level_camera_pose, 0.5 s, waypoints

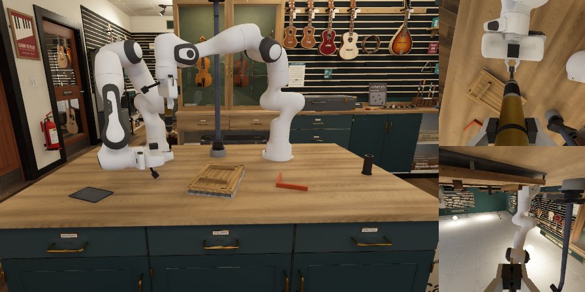R -231 323 1069, 93 0 36, -36 0 93, 2. L -221 108 1073, -1 100 0, -42 0 91, 31. Camera 463, 0 26 97, 100 1 0
R442581517593500536464500593002 L445527518499600500458500591031

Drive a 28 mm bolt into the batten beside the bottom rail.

R442581517593500536464500593000 L445528518499600500458500591000
